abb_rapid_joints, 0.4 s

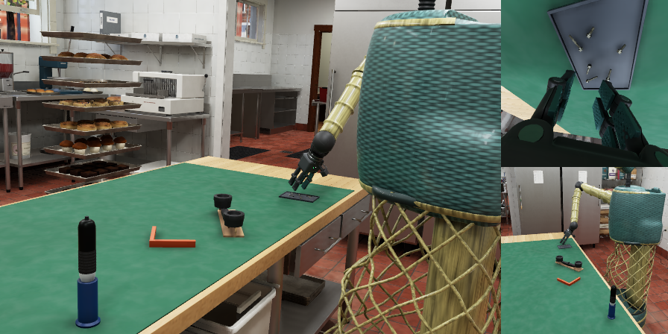R joints 114 47 20 126 -156 -51 -55, 629 -344 57, 53 -14 -84, 25 97 0, 40. Torso joints 727. Base. Camera -456 1397 523, 60 -78 -20, -78 -62 5
MoveAbsJ [113.9,47.2,20.0,126.4,-155.6,-51.2,-54.6], vmax, fine, tool0;
g_MoveTo 40.0;
Set_torso [726.9];
Set_base [0.0,0.0,0.0];

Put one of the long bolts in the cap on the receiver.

MoveAbsJ [115.1,47.2,18.7,125.7,-155.3,-47.8,-57.0], vmax, fine, tool0;
